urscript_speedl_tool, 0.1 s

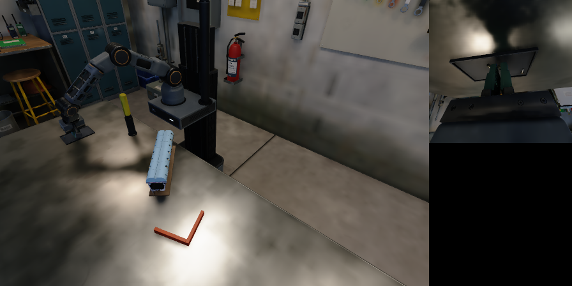R -719 684 936, -25 94 21, -65 0 -76, 6. Base. Camera 1476, 1 62 79, 100 -2 0

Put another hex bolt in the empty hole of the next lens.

speedl(in_tool([0.171, -0.044, -0.089, -0.10, 0.57, -0.25]), a=5)
rq_move(255)
set_base([0.000, 0.000, 0.00])
